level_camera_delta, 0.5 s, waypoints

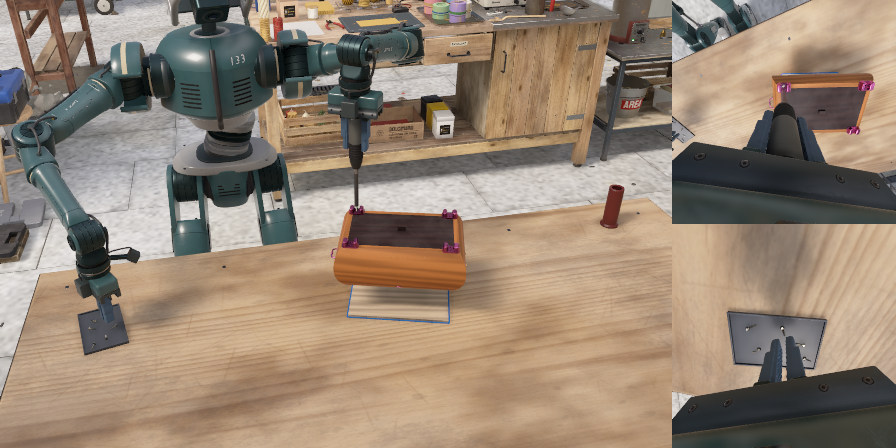R -537 948 1166, 0 100 0, 66 0 -75, 8. L 28 625 1343, 0 100 0, 93 0 -37, 32. Base. Camera 994, -1 53 85, 100 3 0

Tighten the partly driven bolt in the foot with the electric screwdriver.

R500499501500500500501 L500502500501500499468 B500500500
